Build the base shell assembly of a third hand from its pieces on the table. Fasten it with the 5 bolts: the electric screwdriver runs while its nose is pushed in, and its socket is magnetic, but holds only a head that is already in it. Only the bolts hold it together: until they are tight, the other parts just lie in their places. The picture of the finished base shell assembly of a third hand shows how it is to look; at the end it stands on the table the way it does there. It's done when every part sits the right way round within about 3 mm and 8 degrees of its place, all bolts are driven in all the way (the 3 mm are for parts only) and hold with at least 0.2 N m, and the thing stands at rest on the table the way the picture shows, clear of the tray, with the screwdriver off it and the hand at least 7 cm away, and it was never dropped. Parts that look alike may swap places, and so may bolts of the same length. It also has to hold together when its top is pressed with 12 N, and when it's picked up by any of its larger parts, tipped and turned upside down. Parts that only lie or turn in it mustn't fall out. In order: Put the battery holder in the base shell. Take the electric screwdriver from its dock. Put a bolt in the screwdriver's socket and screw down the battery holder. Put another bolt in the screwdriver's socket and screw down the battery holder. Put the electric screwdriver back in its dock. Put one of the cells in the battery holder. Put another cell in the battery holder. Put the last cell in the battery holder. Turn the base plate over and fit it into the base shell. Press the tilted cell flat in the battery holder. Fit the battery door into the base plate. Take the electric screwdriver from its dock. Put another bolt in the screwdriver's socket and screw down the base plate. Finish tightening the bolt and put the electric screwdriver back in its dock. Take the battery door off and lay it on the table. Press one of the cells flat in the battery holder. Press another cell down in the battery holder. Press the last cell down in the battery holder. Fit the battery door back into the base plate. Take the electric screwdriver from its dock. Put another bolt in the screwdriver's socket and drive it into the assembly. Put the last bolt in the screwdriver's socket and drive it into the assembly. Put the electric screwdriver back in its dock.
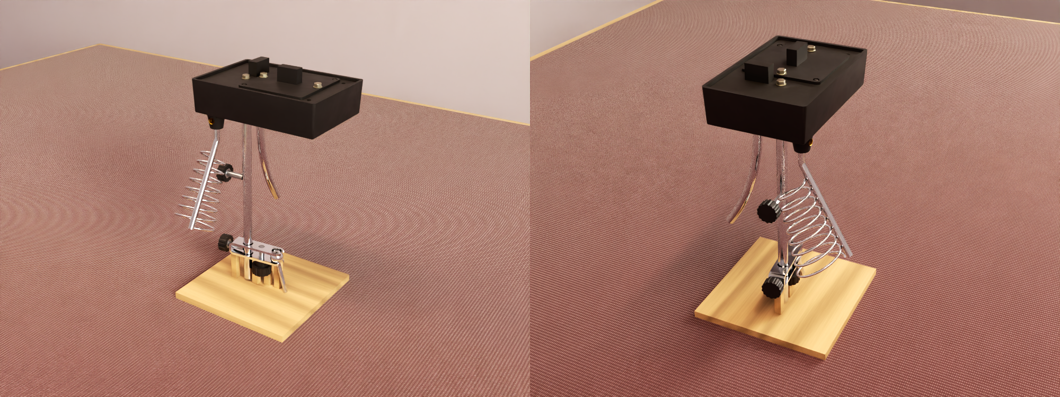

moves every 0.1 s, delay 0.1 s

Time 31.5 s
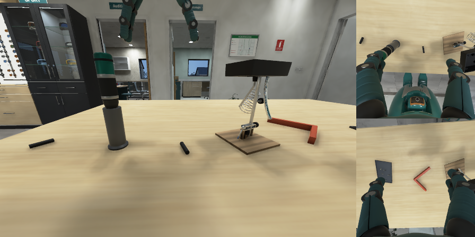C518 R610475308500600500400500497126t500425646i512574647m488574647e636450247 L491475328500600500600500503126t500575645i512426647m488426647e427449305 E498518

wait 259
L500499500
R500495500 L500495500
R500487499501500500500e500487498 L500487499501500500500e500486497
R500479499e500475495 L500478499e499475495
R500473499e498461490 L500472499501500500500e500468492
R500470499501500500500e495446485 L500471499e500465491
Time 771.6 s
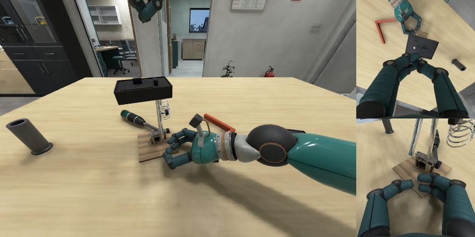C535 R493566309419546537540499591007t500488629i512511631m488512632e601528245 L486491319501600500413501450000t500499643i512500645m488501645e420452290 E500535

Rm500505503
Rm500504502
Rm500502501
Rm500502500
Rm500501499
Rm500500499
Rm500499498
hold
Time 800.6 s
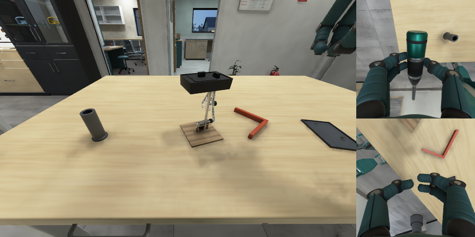C535 R566507309501600500550499587007t500488629i512511631m488511631e622466263 L380485326500600498600500491028t500523645i512478646m488478646e375446256 E500535

hold
hold
Li500515496
hold
hold
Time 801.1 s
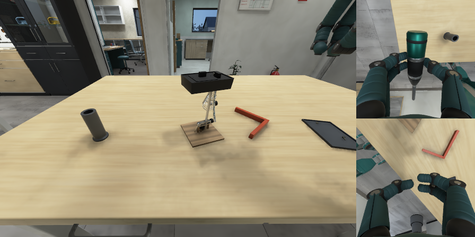C535 R566507309501600500550500587007t500488629i512511631m488511631e622466263 L380485326500600498600500491028t500523645i512478646m488478646e375446256 E500535

Lt500480492
hold
hold
Li500514495
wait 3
Li500515496m500517494
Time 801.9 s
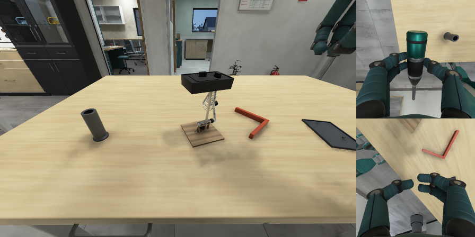C535 R566507309501600500550500587007t500488629i512511631m488511631e622466263 L380485326500600498600500491028t500522645i512478646m488478646e375446256 E500535

L505500500502503496500t500479492
L512502500506508490500
L519503499509514484500
L525504498512518480500t500480492
L529505498513519477500m500516494
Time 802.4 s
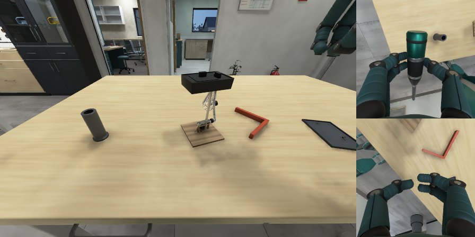C535 R566507309501600500550500587007t500488629i512511631m488511631e622466263 L387487327518598506596484475028t500522645i512478646m488478646e372448252 E500535

L530504498514520476500
L530504499515520476500i500514495
L530505499516519476500
L531506499518517476500t500481493
L530507500521515477500
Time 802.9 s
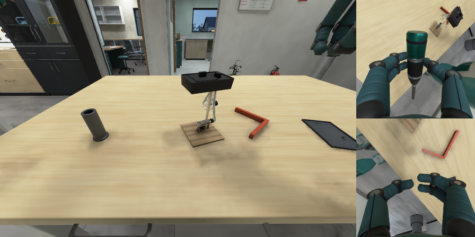C535 R566507309501600500550500587007t500488629i512511631m488511631e622466263 L403489326558580516570461440028t500522645i512478646m488478646e367453243 E500535

L530508501523513478500t500480492m500517494
L531509501524511478500
L531509500525510479500i500515496e497538494
L532508500525509479500e500555497
L531508500525508479500e507569500
